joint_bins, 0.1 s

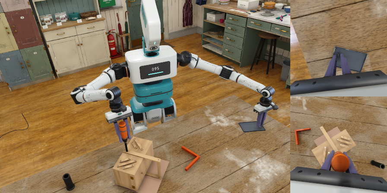R joints 79 57 -62 104 -100 97 -148, 513 -289 1019, 27 6 -96, 21 -98 0, 37. L joints 40 61 -32 49 -114 85 -13, 433 643 791, 0 1 -100, 16 -99 -1, 17. Torso joints 368. Base. Camera 1415 -338 1854, -82 16 -55, 25 97 -8

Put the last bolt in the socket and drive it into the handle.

128 128 128 128 128 128 128 1 127 128 128 129 128 127 126 26 128 128 128 128
